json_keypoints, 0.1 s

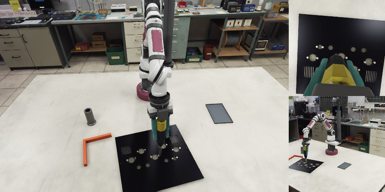R 466 22 157, 18 4 -98, 21 -98 0, 33. Camera 883 -28 675, -78 -1 -62, 2 100 -3
{"arm": {"points": [445.0, 17.6, 274.8, 460.5, 48.4, 156.9, 471.7, -3.5, 156.8]}}

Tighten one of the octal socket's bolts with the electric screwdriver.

{"arm": {"points": [448.5, 17.8, 269.7, 467.9, 32.7, 151.8, 472.2, 12.8, 151.8]}}
